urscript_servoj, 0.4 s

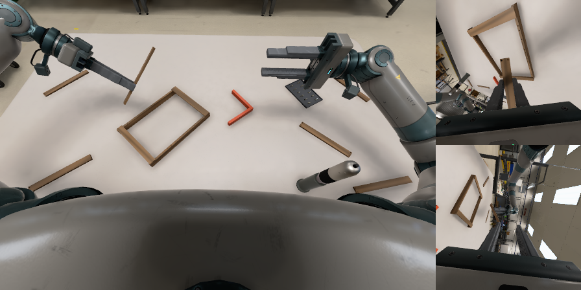R joints 32 55 -29 120 -41 49 -152, 484 -122 283, 0 100 0, 0 0 100, 44. L joints 49 69 -41 108 -64 79 -16, 515 305 168, -1 -69 -73, 76 47 -45, 24. Torso joints 627. Base. Camera 115 2 569, 42 1 -91, 2 -100 0
servoj([0.5560, 0.9650, -0.5073, 2.1028, -0.7213, 0.8516, -2.6564]) # right
rq_move(167) # right
servoj([0.8511, 1.1996, -0.7104, 1.8909, -1.1114, 1.3875, -0.2832]) # left
rq_move(208) # left
set_torso([0.627])
set_base([0.000, 0.000, 0.0000])

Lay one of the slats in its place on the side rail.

servoj([0.5546, 0.9635, -0.5064, 2.1023, -0.7198, 0.8518, -2.6576]) # right
servoj([0.8300, 1.0990, -0.7113, 2.0216, -1.0504, 1.1642, 0.0751]) # left
rq_move(228) # left
set_base([0.000, 0.000, 0.0001])
